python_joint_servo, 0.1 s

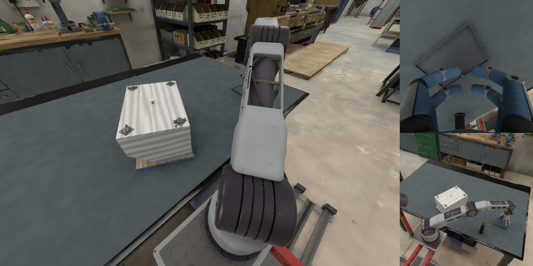R joints 54 60 40 -9 85 76, 722 -626 50, -17 -2 -99, -63 -77 12, 16, tips 18 -16 131, 18 16 131, -18 16 131, -18 -16 131. Torso joints 226. Base. Camera 311 138 439, 53 -45 -72, -65 -76 0
arm.servo_j([0.950, 1.048, 0.697, -0.149, 1.484, 1.332])
arm.gripper.move(0.016)
arm.move_thumb(0.018, -0.016, 0.131)
arm.move_index(0.018, 0.016, 0.131)
arm.move_middle(-0.018, 0.016, 0.131)
arm.move_ring(-0.018, -0.016, 0.131)
torso.move(0.226)
base.move(0.000, 0.000, 0.000)

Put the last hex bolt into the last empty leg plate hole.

arm.servo_j([0.947, 1.035, 0.726, -0.142, 1.468, 1.017])
arm.gripper.move(0.015)
arm.move_thumb(0.018, -0.015, 0.131)
arm.move_index(0.018, 0.015, 0.131)
arm.move_middle(-0.018, 0.015, 0.131)
arm.move_ring(-0.018, -0.015, 0.131)
